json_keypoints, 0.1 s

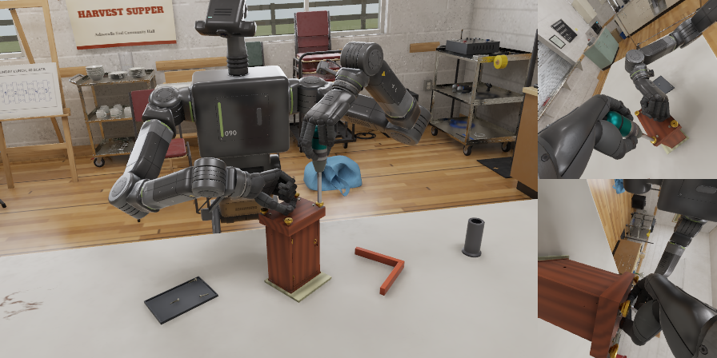R 474 85 198, 37 79 -50, -91 42 0, 0, tips 18 38 106, 18 57 108, 6 43 74, -10 40 66, -21 39 59. L 465 143 330, 3 -4 -100, -50 86 -5, 26, tips 15 -28 124, 24 -69 125, 6 -70 125, -10 -41 57, -22 -41 52. Base. Camera 1331 -71 654, -91 10 -40, 13 99 -5
{"right": {"points": [430.2, -8.9, 257.8, 483.2, 81.2, 198.0, 465.1, 89.6, 197.9], "thumb": [17.5, 37.7, 105.7], "index": [18.5, 56.7, 107.9], "middle": [6.4, 43.3, 74.1], "ring": [-9.8, 39.8, 66.2], "little": [-20.7, 39.0, 59.3]}, "left": {"points": [461.4, 147.8, 449.8, 453.9, 163.3, 328.8, 477.0, 123.2, 331.1], "thumb": [15.2, -28.2, 123.6], "index": [24.2, -68.9, 124.8], "middle": [5.8, -70.1, 124.7], "ring": [-9.8, -41.4, 57.5], "little": [-21.5, -41.2, 51.8]}, "base": [0.0, 0.0, 0.000]}

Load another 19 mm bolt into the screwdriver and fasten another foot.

{"right": {"points": [430.3, -8.7, 252.0, 483.0, 81.1, 191.5, 464.9, 89.5, 191.4], "thumb": [18.5, 35.7, 106.7], "index": [17.5, 58.3, 109.1], "middle": [6.3, 43.3, 73.9], "little": [-20.6, 39.0, 59.3]}, "left": {"points": [461.8, 147.8, 449.7, 458.0, 156.8, 329.0, 473.7, 129.6, 330.6], "thumb": [17.4, -53.9, 113.5], "index": [22.4, -55.4, 120.9], "middle": [6.1, -56.5, 119.8], "ring": [-10.8, -42.7, 55.9], "little": [-21.3, -41.2, 51.7]}, "base": [0.0, -0.2, 0.000]}
